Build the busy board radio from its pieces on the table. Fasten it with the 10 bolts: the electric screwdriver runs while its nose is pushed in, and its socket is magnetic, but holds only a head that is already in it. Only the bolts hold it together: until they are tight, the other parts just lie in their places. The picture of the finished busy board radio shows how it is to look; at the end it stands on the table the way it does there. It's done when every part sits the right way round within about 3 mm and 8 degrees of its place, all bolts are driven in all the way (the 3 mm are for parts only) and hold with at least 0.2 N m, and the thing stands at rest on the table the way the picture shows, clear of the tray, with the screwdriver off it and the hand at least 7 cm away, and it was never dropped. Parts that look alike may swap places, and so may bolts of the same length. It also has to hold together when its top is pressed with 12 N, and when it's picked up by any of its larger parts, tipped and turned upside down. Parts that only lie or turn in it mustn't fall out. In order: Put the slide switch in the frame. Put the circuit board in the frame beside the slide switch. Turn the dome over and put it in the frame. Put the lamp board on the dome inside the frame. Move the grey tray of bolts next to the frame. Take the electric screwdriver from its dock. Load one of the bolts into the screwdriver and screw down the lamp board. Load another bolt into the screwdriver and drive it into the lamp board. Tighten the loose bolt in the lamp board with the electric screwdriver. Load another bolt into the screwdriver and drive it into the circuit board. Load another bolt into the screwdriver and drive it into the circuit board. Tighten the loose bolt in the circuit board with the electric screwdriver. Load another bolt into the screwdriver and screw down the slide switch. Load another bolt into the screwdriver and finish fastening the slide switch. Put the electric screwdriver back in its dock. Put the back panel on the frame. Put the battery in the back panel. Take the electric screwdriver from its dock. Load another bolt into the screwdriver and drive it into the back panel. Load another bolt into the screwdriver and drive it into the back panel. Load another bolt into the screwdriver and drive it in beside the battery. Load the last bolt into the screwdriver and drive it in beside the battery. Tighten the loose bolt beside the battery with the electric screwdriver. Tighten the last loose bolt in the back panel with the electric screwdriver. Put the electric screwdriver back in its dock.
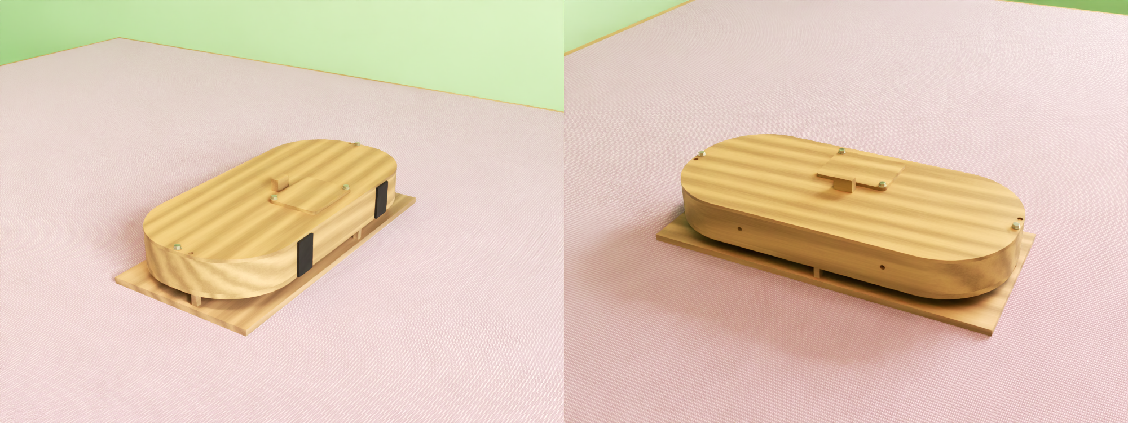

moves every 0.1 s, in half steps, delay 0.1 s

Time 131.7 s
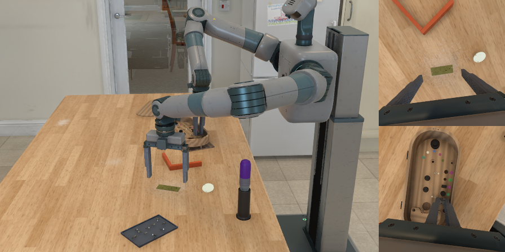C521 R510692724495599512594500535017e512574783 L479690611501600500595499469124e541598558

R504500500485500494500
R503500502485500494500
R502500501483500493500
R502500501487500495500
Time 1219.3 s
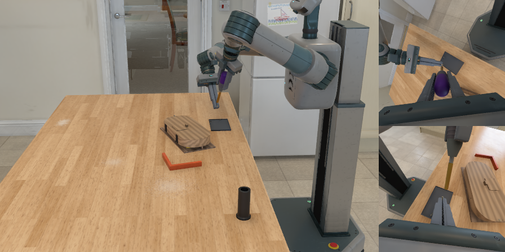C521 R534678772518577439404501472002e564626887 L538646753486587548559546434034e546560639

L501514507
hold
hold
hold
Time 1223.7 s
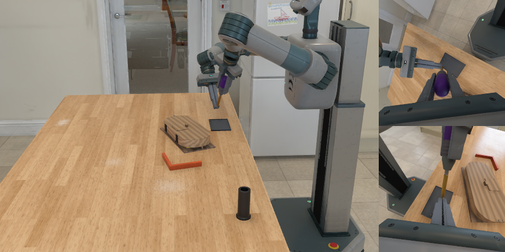C521 R534679772518578440404501472002e564626887 L539651757486587548559546434034e542563645

R502494497 L501508503
L501508503
L501508503
R502492497497500501504 L501506503
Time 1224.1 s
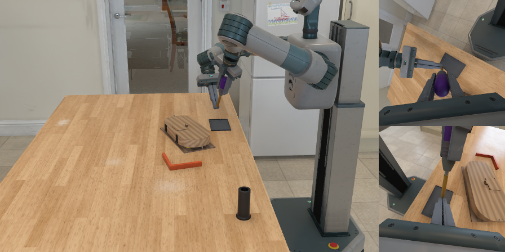C521 R534679772518578440404501472001e564626887 L539652757486587548559546434034e541563646

hold
L500504500
R503494495 L500502500
L502498497e501498498
L503494495
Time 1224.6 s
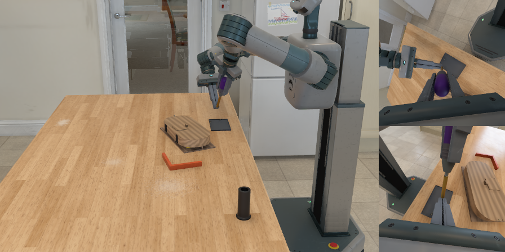C521 R534679773517578440404500472002e564626887 L539653757486587548559546434034e541564646

L503492495
hold
hold
L501496498
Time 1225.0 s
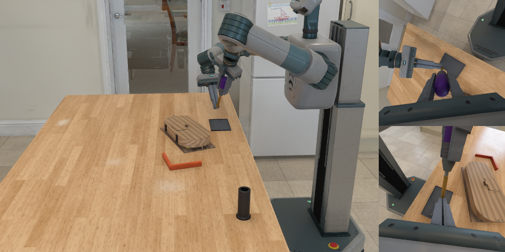C521 R534679772518578439404500472002e564626887 L539652757486587548559546434034e542563646

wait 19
L502496497
hold
hold
hold
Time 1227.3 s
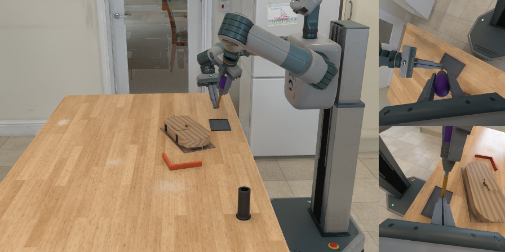C521 R534678772518577439404500472002e564626887 L539652757486587548559546434034e542563645

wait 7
L502496497
L502494497
hold
hold
hold
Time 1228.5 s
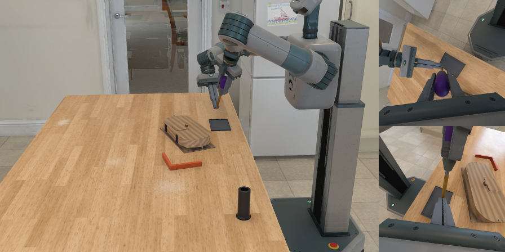C521 R534678772518577439404500472002e564626887 L539651757486587548559546434034e542563645

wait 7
L504494498
L505492496
L504488493
L506486490
R502498497498500499500 L505486491
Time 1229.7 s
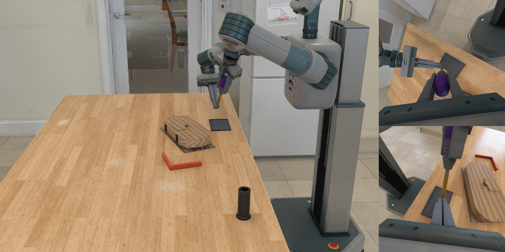C521 R534678772518577439404500472002e564626887 L539651756486587548559546434034e542562645

R502498497492500498500 L504486493
R501498498486500497500
R501498498480500495500 L502492497
R501498498480500495500
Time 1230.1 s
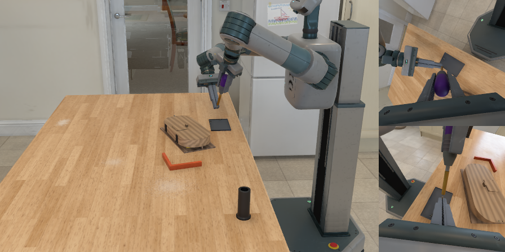C521 R534678772519574436404500472002e565627888 L539649755486587548559546434034e543561643

R502498497481500496500e516512509
Le500500500
hold
hold
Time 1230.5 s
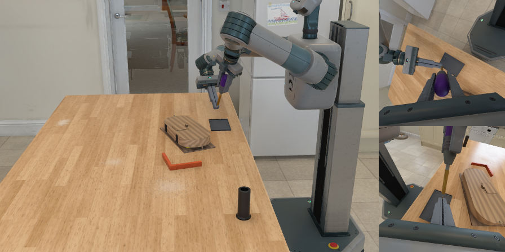C521 R534678772520567429404499472002e568629890 L539649755486587548559546434034e544561643

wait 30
L503498499
L502500501
L501504505
L501506507
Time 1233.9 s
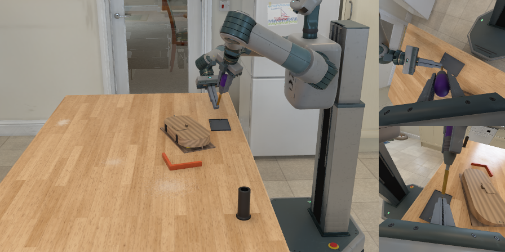C521 R534678772520567429404499472002e569628890 L539649755486587548559546434034e543561643

R503498499 L501508507
L500506504
L502504501
L504502498
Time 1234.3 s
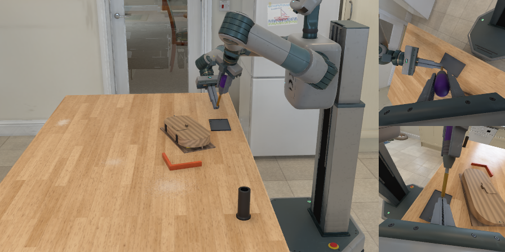C521 R534678772520567429404499472002e569628890 L539651757486587548559546434034e542562645

L505502496
L504500498
L503498502
L502496504
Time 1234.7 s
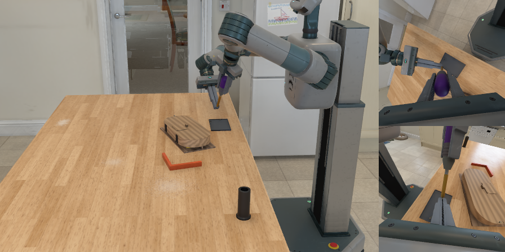C521 R534678772520567429404499472002e569628890 L539651757486587548559546434034e542562645

L501494505
L501494503
hold
L499498497
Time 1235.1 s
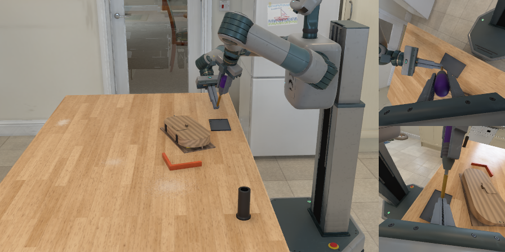C521 R534678772520567429404499472002e569628890 L539651758486587548559546434034e542562646

L500500496
L501500494
L504502493
hold
